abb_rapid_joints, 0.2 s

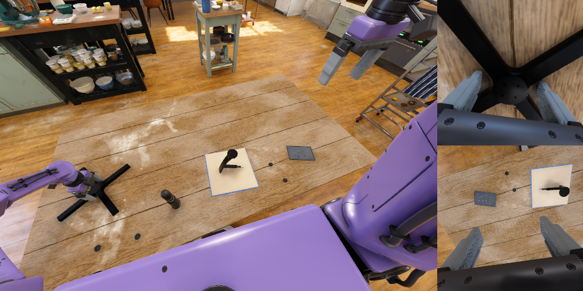R joints 169 -11 -44 95 48 -102 -12, 393 -437 536, 0 0 -100, 0 100 0, 94. L joints 92 51 32 60 -38 -52 -94, 509 521 17, 0 0 -100, 99 -17 0, 89. Torso joints 812. Base. Camera 119 -19 756, 54 -15 -83, -27 -96 0
T_ROB_R: MoveAbsJ [169.0,-11.5,-43.8,95.3,47.8,-102.3,-12.3], vmax, fine, tool0;
T_ROB_R: g_MoveTo 94.0;
T_ROB_L: MoveAbsJ [92.1,51.2,32.2,60.1,-38.5,-52.2,-93.7], vmax, fine, tool0;
T_ROB_L: g_MoveTo 89.0;
Set_torso [812.2];
Set_base [0.0,0.0,0.0];

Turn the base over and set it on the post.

T_ROB_L: MoveAbsJ [92.3,51.3,32.1,60.2,-38.5,-52.3,-93.7], vmax, fine, tool0;
T_ROB_L: g_MoveTo 49.0;
